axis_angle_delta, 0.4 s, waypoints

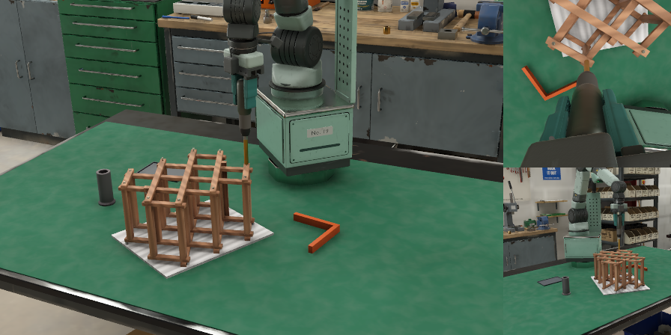R 251 274 340, 1 -1 -100, 34 -94 1, 34. Camera 739 1894 896, -27 -88 -40, -95 31 -3

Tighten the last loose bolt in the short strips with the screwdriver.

position: 0.0 0.0 -0.3; rotation: -0.03 1.00 -0.03 0.2; gripper: 0.0
